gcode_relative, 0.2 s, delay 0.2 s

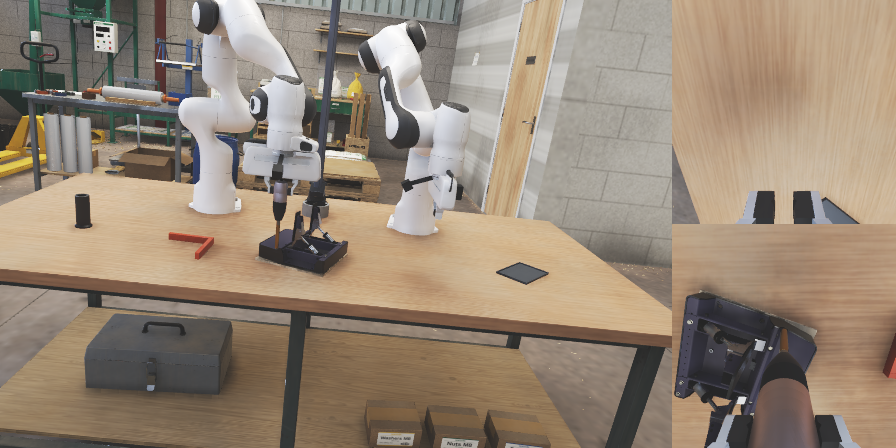R 515 -82 210, 1 0 -100, -1 -100 0, 36. L 501 340 188, 0 0 -100, -100 2 0, 11. Camera 1781 46 527, -95 2 -30, -1 99 10

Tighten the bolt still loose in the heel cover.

T1 G91 G1 X-0.2 Y0.2 Z-2.0 A0.0 B0.0 C0.0 S26.8
